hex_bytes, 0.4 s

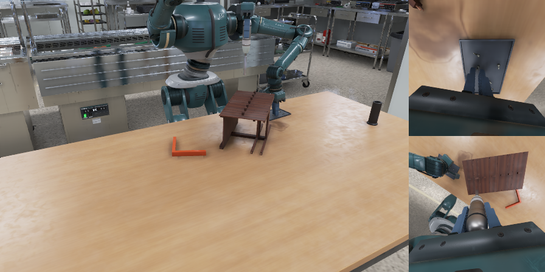R 173 205 1328, 1 100 -1, -20 0 -98, 34. L 355 601 1453, 13 99 5, -33 0 94, 9. Base. Camera 621, 0 45 89, 100 0 0

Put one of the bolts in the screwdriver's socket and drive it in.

800800800800800800FFF80E7FB836800800800FFF800800800
